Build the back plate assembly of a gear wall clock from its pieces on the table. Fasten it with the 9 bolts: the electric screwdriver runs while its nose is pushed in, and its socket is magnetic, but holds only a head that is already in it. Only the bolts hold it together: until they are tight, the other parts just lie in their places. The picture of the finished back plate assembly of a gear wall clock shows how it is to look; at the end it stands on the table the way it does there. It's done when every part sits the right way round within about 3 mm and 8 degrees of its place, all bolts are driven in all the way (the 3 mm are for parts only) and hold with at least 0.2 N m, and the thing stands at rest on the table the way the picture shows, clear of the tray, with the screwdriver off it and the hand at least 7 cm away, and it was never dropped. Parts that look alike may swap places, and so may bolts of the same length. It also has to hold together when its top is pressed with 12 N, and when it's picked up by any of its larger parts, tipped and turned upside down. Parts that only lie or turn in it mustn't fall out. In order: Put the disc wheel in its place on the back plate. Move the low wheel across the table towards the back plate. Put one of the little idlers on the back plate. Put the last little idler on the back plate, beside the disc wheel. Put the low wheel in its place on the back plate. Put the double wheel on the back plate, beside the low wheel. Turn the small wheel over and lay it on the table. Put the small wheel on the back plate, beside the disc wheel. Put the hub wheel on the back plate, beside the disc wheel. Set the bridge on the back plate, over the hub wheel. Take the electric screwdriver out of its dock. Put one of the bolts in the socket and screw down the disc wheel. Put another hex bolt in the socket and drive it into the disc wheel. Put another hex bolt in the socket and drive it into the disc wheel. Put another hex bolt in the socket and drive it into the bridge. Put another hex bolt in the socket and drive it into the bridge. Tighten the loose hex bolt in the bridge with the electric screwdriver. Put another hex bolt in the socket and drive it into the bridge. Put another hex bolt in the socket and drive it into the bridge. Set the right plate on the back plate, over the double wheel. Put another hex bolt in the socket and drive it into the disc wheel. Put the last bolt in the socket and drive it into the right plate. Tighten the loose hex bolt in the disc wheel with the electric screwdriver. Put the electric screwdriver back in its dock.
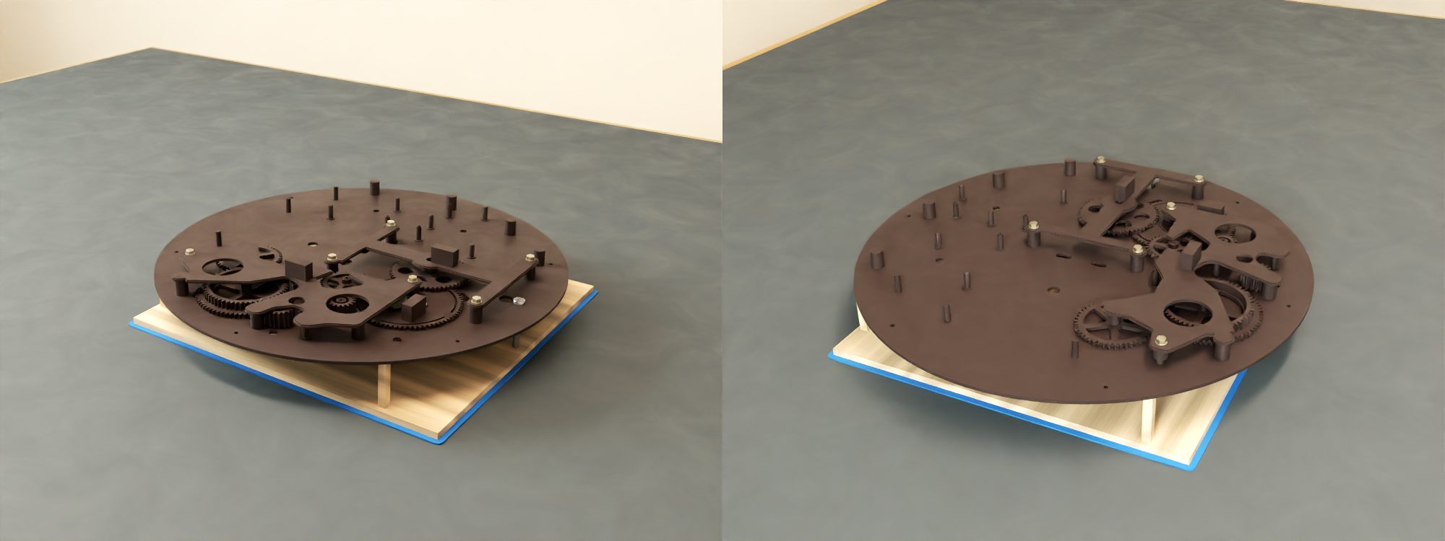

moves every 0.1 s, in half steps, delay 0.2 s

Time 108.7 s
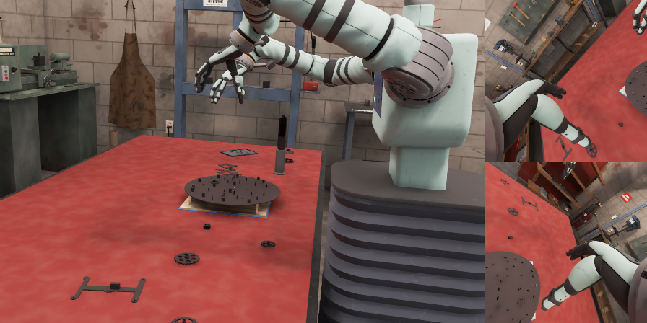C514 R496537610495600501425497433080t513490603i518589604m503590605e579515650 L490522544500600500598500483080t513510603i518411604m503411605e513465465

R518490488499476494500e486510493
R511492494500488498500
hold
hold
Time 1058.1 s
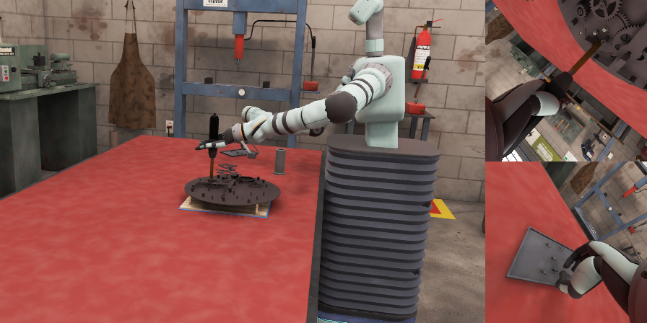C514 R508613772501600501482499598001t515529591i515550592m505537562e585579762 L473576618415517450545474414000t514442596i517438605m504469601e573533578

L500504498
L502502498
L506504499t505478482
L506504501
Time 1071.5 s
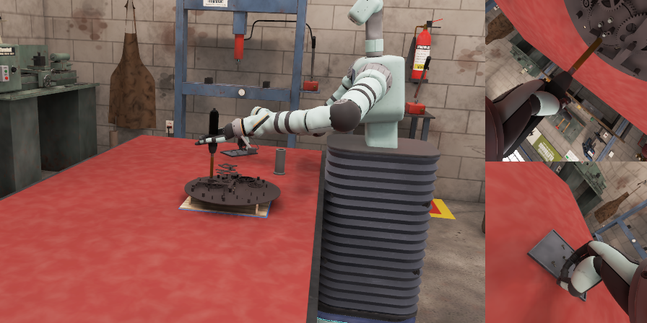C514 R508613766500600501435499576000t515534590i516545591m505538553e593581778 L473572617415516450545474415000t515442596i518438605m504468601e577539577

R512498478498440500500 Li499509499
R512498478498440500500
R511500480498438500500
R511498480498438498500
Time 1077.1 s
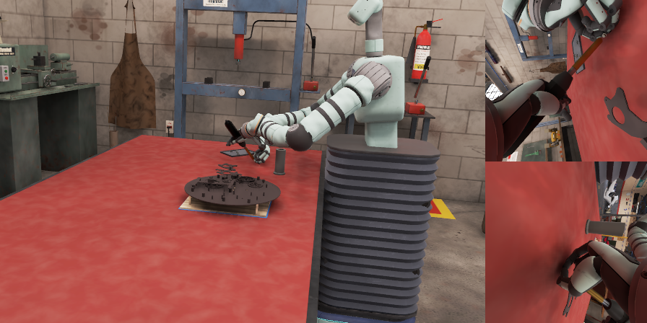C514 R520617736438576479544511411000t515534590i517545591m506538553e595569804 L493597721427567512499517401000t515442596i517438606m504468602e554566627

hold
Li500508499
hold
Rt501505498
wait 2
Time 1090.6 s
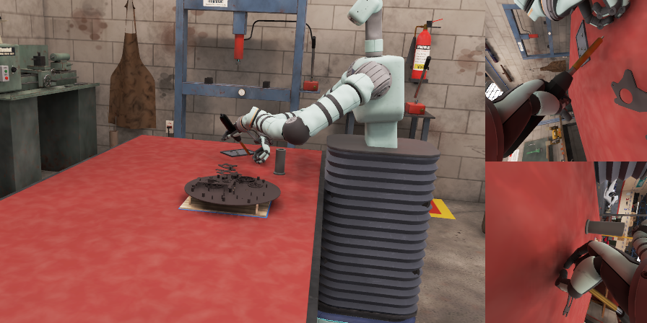C514 R521615736439577480543510410003t516529590i515552592m506537554e595568805 L487588713426566509501515401000t515442596i517438606m504469601e550558620

R477454542498528474500t499498500m500500505 L480450418486484511500
R467472560497534468500 L480450414484484513500
R461488571496538466500 L479452412484482511500
R458494576496538466500 L481460410484482511500m500504498
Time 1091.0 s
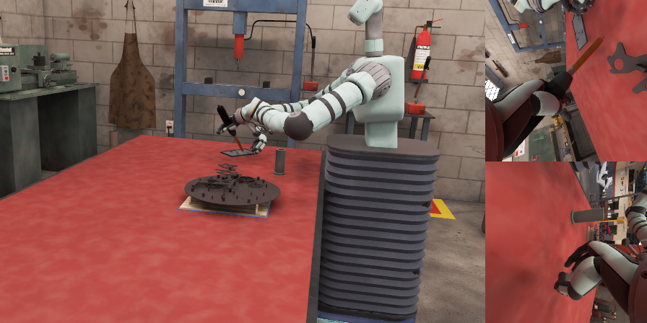C514 R516607745451587490525502403006t515526590i515553591m506536561e591560809 L482578696420560495511505401000t515442596i517438606m504469601e551552610

R458494574498536466500 L483468410484482511500
R459494570499536468500 L485474409484482511500
R461494567499534470500 L485476409484482513500t504477480
R466494562500530474500 L485478409484482513500
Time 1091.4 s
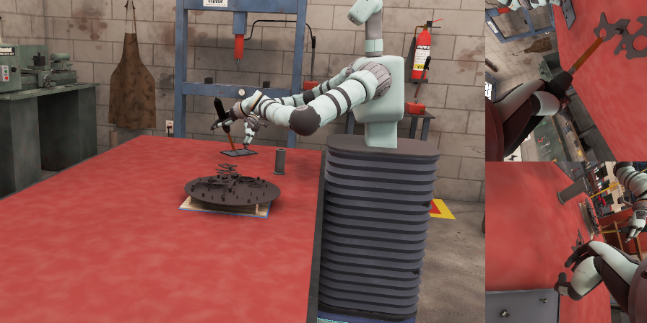C514 R507607762474597498496497400006t515526590i515553591m506537562e584554809 L478571675417552477524495403000t515442596i518438606m504468602e555547599

R471498556498528476500 L485480411484482511500
R477510544499524480500 L486480413484482511500m501506497
R487522529501520484500 L486482415484482511500t503478481
R494526515502514489500 L488486417484482513500m501506496
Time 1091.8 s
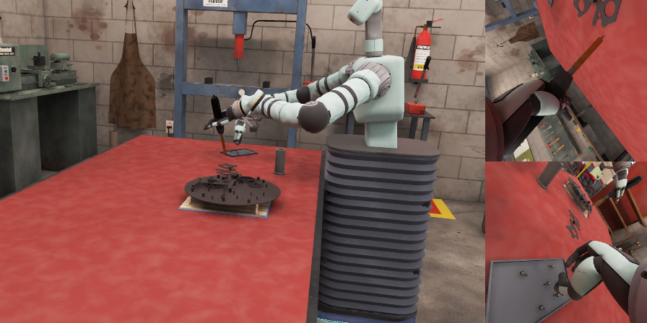C514 R500608774493600500475498403006t515526590i515553591m506537562e577550804 L474567655417540461537486408000t515442596i518438606m504468602e560542591

R501522506501508494500 L488490417484482513500e519490479
L486492417484482511500i500509499
L485492421484482511500
L486492427486484511500
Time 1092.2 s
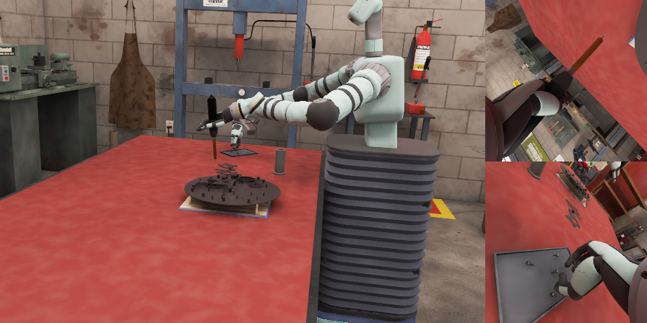C514 R500613776500600500468500405006t515526590i515553591m506537562e575551801 L470565636420527446550479416000t515442596i518438606m504469601e565540586

L487492435489488508500
L486494441493490505500
L488500451496494503500t504478482
L492508463
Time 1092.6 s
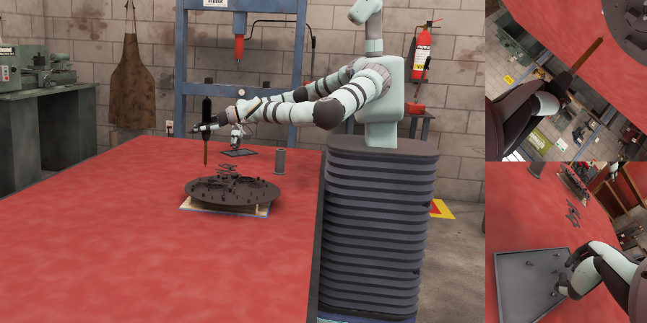C514 R499613776500600500468500405006t515526590i515553591m506537562e575551801 L467564621425517436559475423000t515442596i518438606m504469601e568539583

L495516472
L500518486m500504498
L504516497t504477481
hold
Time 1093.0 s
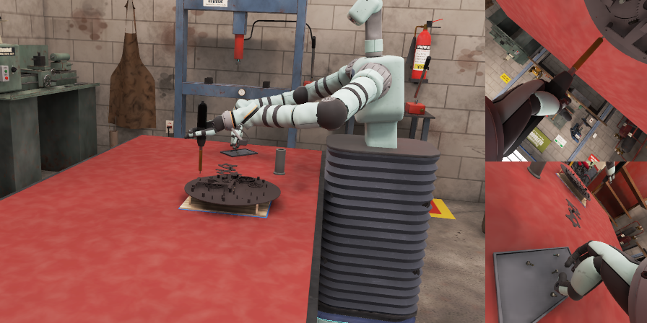C514 R499613776500600500468500405006t515526590i515553591m506537562e575551801 L465567614425516436560475424000t515442596i518438606m504469601e569539582

hold
hold
hold
hold
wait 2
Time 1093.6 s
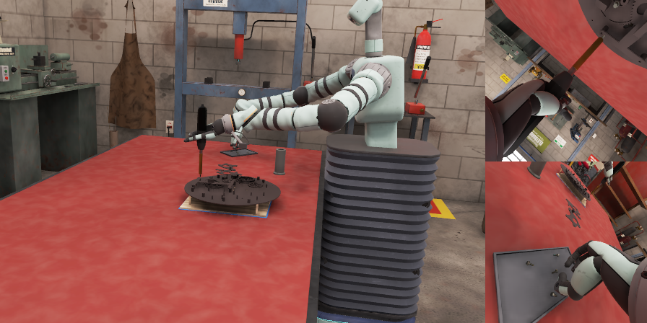C514 R499613776500600500468500405006t515526590i515553591m506537562e575551801 L465569614425516436560475424000t515442596i518438606m504468602e569540582

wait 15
Lt503477481
hold
Lm501506497
hold
Lm501506496
hold
hold
hold
hold
hold
hold
hold
hold
Lm501504498
hold
hold
Lm501505497
hold
hold
Lt504477480
hold
hold
Lt504478481i499509498
hold
hold
hold
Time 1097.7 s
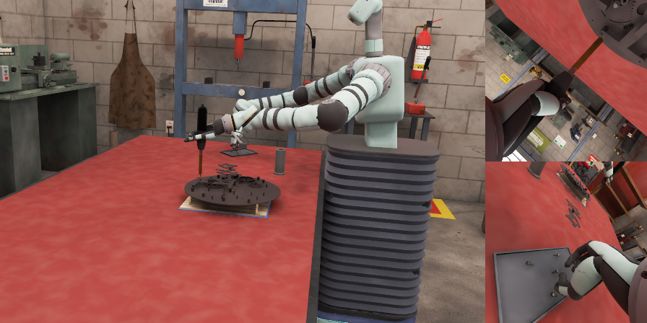C514 R499613776500600500468500405006t515526590i515553591m506537562e575551801 L465569614425516436560475424000t515442596i518438605m504468601e569540582

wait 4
L503496504
L499498508
L498500511
L499498508
L501496504
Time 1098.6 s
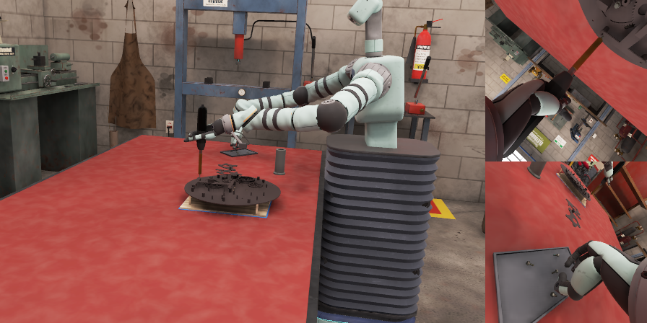C514 R500613776500600500468500405006t515526590i515553591m506537562e575551801 L465569615425516436560475424000t515442596i517438605m504468601e568541583

L502498502
hold
L502498502t503479482e494498503
L502500502
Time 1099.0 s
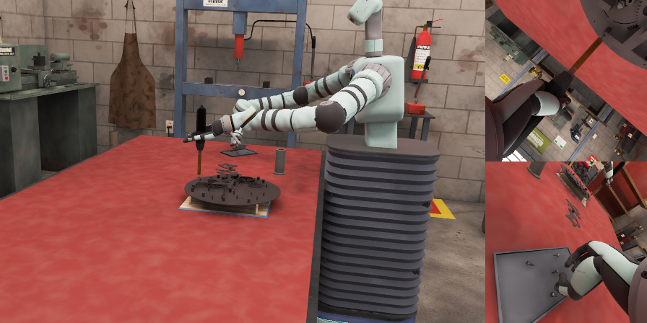C514 R499613776500600500468500405006t515526590i515553591m506537562e575551801 L464570616425516436560475424000t515442596i517438605m504468601e568542584

hold
L502500502
hold
hold
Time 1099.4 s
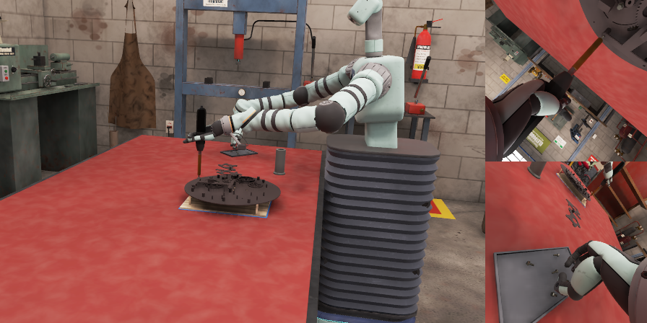C514 R500613776500600500468500405006t515526590i515553591m506537562e575551801 L464570616425516436560475424000t514442595i517438605m504468601e568541584

R502498500
Lm501506496
hold
R502496500
Lm501505497
hold
hold
hold
Lt504479482
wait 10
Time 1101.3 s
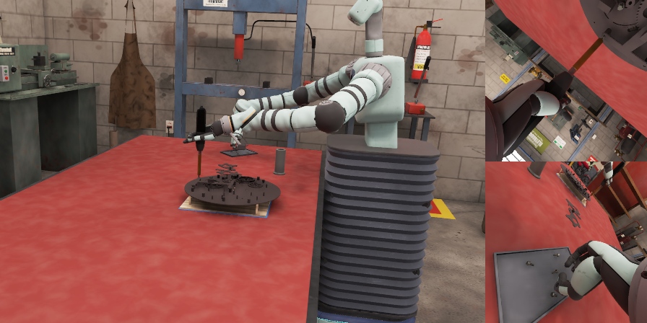C514 R500613776500600500468500405006t515526590i515553591m506537562e575551801 L464571616425516436560475424000t514441595i517438605m504469601e568541584

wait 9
L504496499
L504492499
L502490500
L502490500
L504492499
L504496499m500504498
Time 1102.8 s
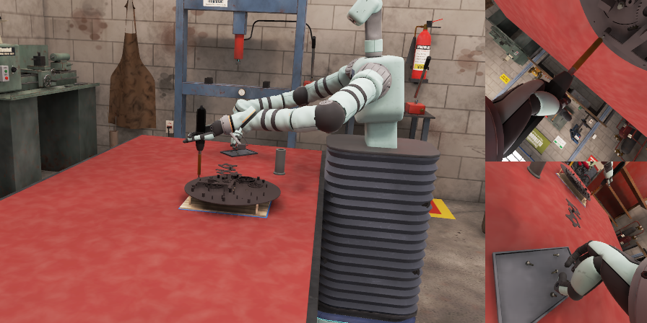C514 R499613776500600500468500405006t515526590i515553591m506537562e575551801 L464570616425516436560475424000t514441595i517438605m504469601e568541584

hold
L504498501
L504498501
L504498501
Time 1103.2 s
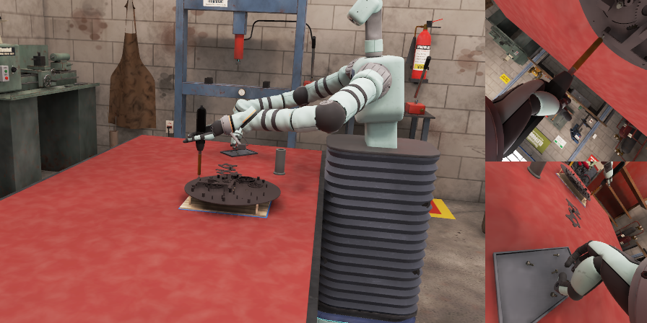C514 R499613776500600500468500405006t515526590i515553591m506537562e575551801 L464570616425516436560475424000t515441595i517438605m504468601e568541584

Lt504479483m501505497
L502500502
L502500502
L502500502t504478482i500508499
Lm501506497
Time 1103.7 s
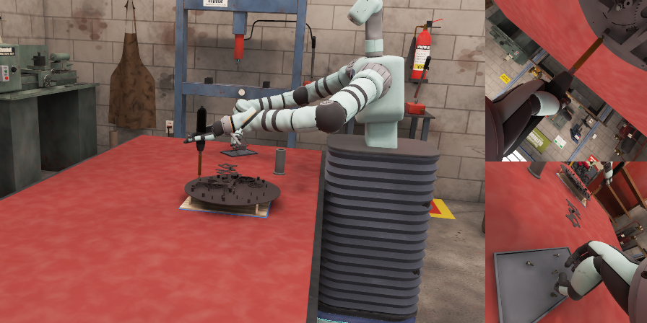C514 R500613776500600500468500405006t515526590i515553591m506537562e575551801 L464570616425516436560475424000t514442596i517438605m504468601e568541584

hold
hold
Lm501506496
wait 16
Lt504478481
hold
hold
Lt504479482
hold
hold
hold
hold
hold
L502496502
L504492501
L504490501
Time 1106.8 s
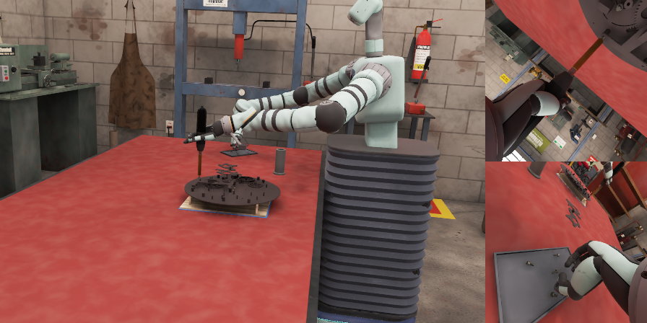C514 R500613776500600500468500405006t515526590i515553591m506537562e575551801 L464571616425516436560475424000t515441595i517438605m504469601e568541584

hold
hold
L502496502
L502498502t504479483
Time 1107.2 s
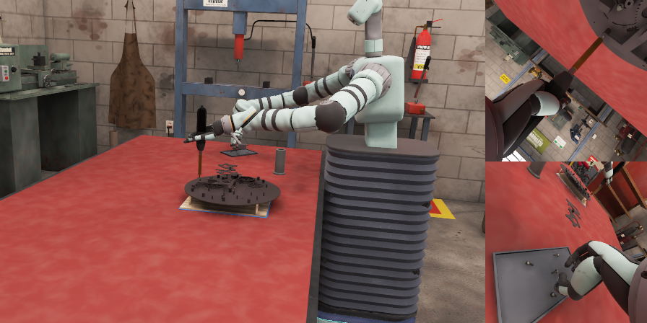C514 R499613776500600500468500405006t515526590i515553591m506537562e575551801 L464570616425516436560475424000t515441595i518438605m504469601e568541583

L502498502
L502498502
L502500502t504478482
L502500502
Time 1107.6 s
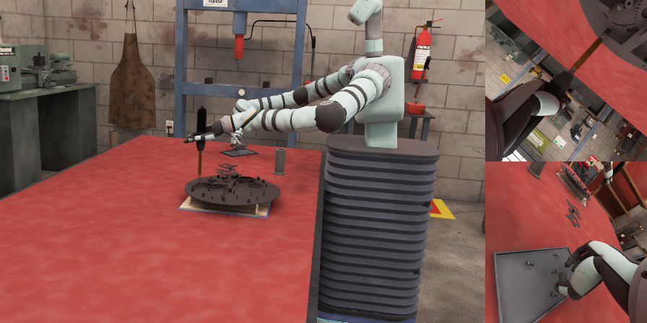C514 R499613776500600500468500405006t515526590i515553591m506537562e575551801 L464570616425516436560475424000t515442596i518438605m504469601e568541584

hold
L502496502
hold
hold
hold
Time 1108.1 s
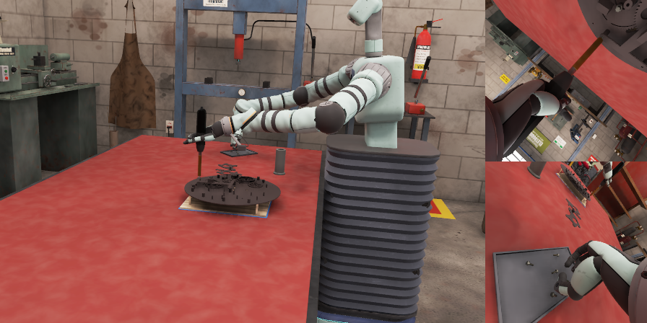C514 R499613776500600500468500405006t515526590i515553591m506537562e575551801 L464571616425516436560475424000t515442596i518438605m504469601e568542584

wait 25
Lt503478481m501505497
hold
hold
L502496502t504479482
hold
hold
L504496501
hold
hold
L502496502
hold
hold
hold
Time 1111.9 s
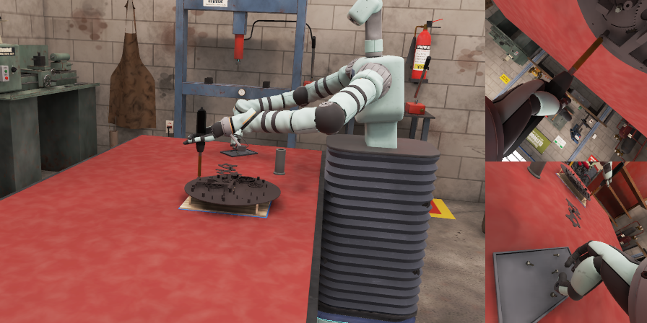C514 R499613776500600500468500405006t515526590i515553591m506537562e575551801 L464572616425516436560475424000t514442596i518438605m504469601e568542584

hold
hold
hold
hold
Lt503479483
hold
hold
Lt504478482
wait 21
Lt504478481
hold
hold
L502496500t504479482
hold
hold
L506496501
hold
L506496499
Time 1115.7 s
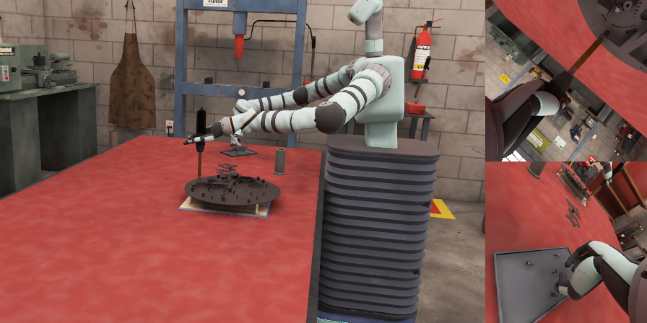C514 R499613776500600500468500405006t515526590i515553591m506537562e575551801 L464572616425516436560475424000t515441595i518438605m504469601e568542584

L506496497
L506498499
L504496501i500509499
L503496504
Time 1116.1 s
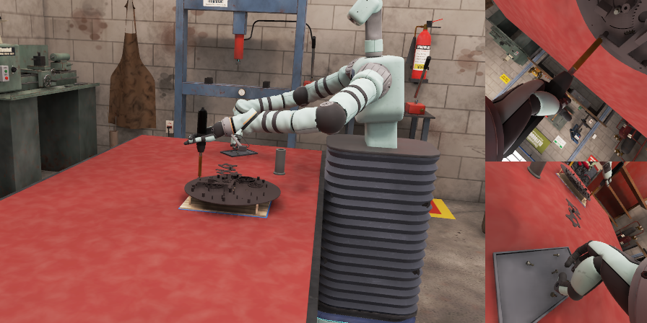C514 R499613776500600500468500405006t515526590i515553591m506537562e575551801 L465572616425516436560475424000t515441595i518438605m504469601e569542584

L500496502t503479483
L500496502
hold
Lt504478482
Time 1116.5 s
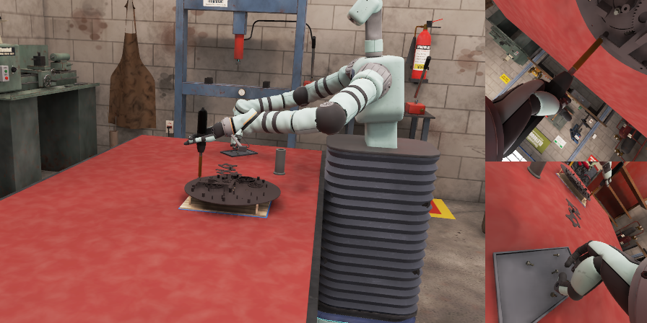C514 R499613776500600500468500405006t515526590i515553591m506537562e575551801 L465572616425516436560475424000t515442596i518438606m504469601e568542584

hold
hold
hold
hold
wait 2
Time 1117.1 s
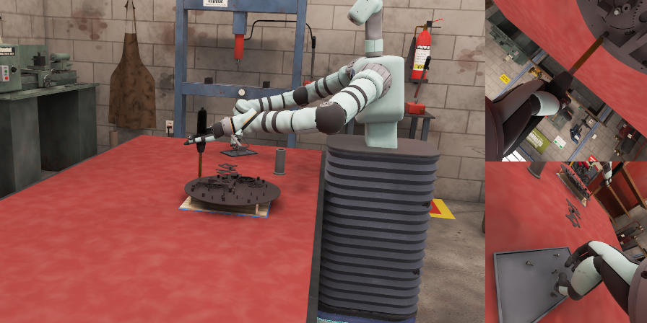C514 R499613776500600500468500405006t515526590i515553591m506537562e575551801 L465572616425516436560475424000t515442596i518438605m504469601e568542584

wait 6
Li499508499
hold
Lt504478481
hold
Li500509499
Lt504479482
hold
hold
hold
hold
hold
Lt503479483
hold
hold
Lt504478482
hold
hold
hold
hold
hold
L502498500
L502502500
L504506501
L504506499
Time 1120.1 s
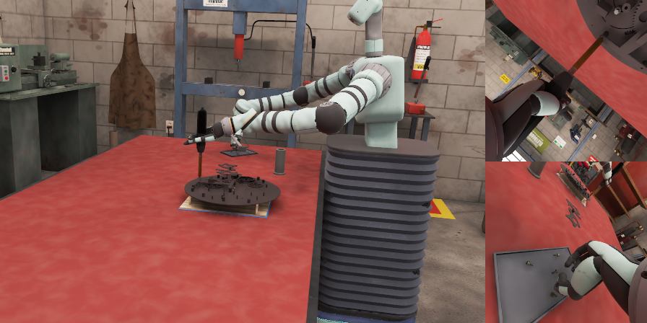C514 R500613776500600500468500405006t515526590i515553591m506537562e575551801 L465572616425516436560475424000t515442596i517438606m504469601e568542584

L502506500
hold
L502504500
hold
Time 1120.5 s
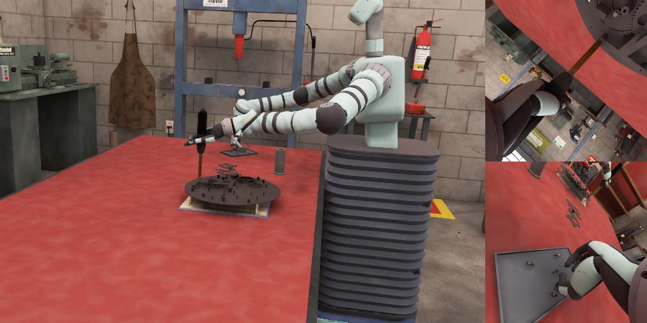C514 R500613776500600500468500405006t515526590i515553591m506537562e575551800 L465573616425516436560475424000t514442596i517438606m504469601e568543584

hold
hold
hold
hold
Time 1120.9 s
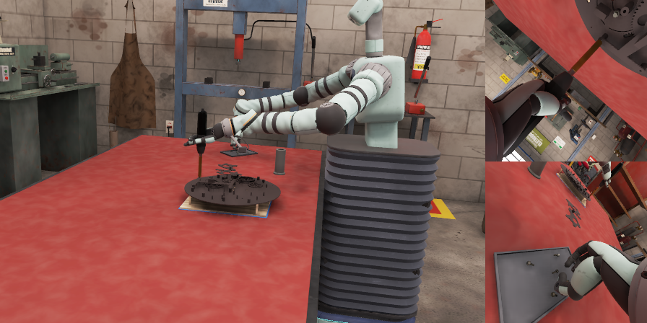C514 R500613776500600500468500405006t515526590i515553591m506537562e575551800 L465573616425517436560475424000t514442596i517438606m504469601e568543584

hold
hold
hold
hold
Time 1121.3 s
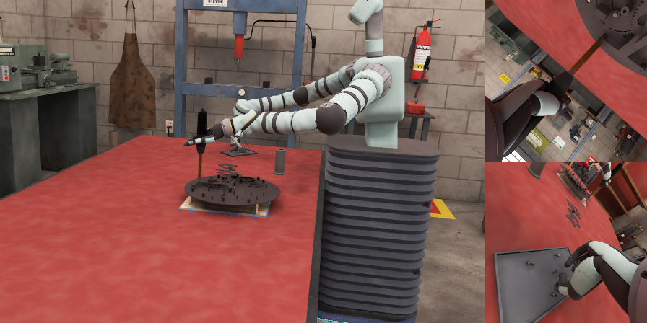C514 R500613776500600500468500405006t515526590i515553591m506537562e575551800 L465573616425517436560475424000t514442596i517438606m504469601e568543584

hold
L502498500
L502494500
hold
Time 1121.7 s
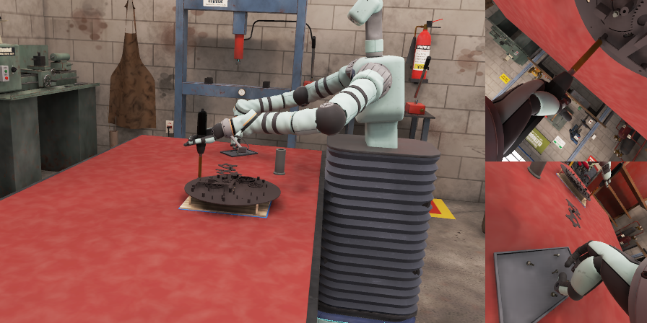C514 R500613776500600500468500405006t515526590i515553591m506537562e575551801 L465573616425517436560475424000t514442596i517438606m504469601e568543584

hold
hold
Lm500504498
hold
L502498500t504478481
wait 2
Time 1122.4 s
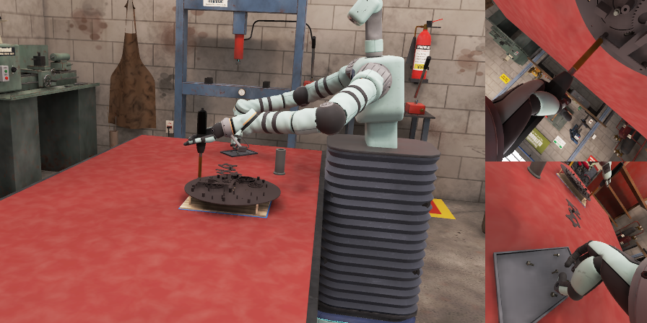C514 R500613776500600500468500405006t515526590i515553591m506537562e575551801 L465572616425516436560475424000t515442596i517438606m504468602e568543584

Lt504479482
hold
hold
hold
Lt503479483
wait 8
Lm501505497
hold
hold
Lm501506496
hold
hold
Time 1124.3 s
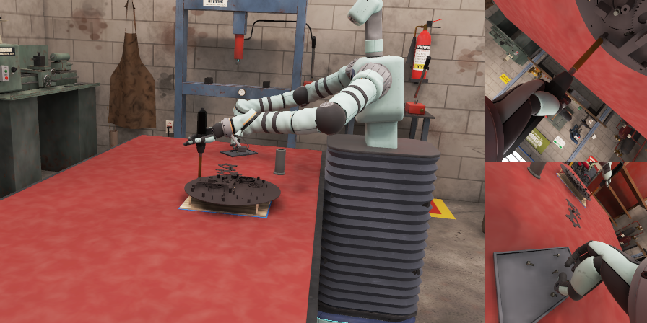C514 R500613776500600500468500405006t515526590i515553591m506537562e575551801 L465572616425516436560475424000t514442596i517438606m504469601e568542584

Lm501505497
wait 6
L502496500m500504498
L504486499
L504474499
L504466499
L506470501
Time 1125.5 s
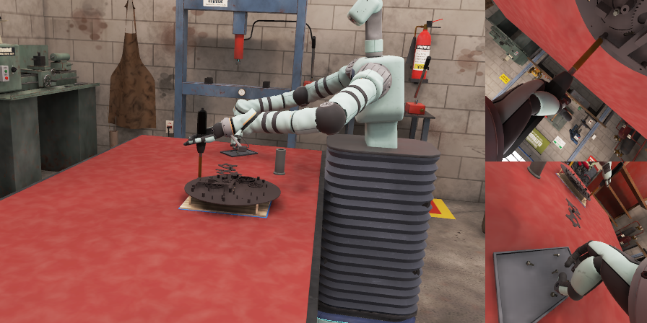C514 R499613776500600500468500405006t515526590i515553591m506537562e575551801 L465571616425516436560475424000t515442596i517438606m504468601e569541583

hold
L502492502
hold
hold
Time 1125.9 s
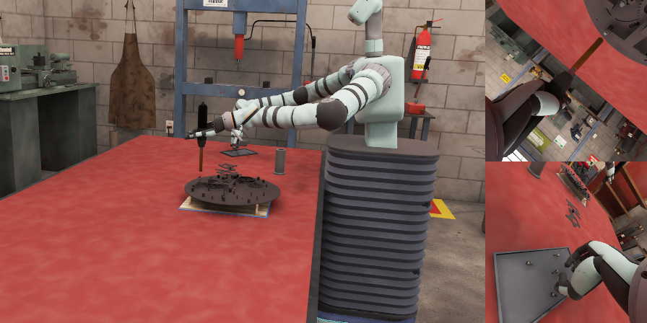C514 R500613776500600500468500405006t515526590i515553591m506537562e575551801 L465567616425516436560475424000t515442596i517438606m504468601e569539583

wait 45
Lm501505496
hold
Lm501505497
hold
hold
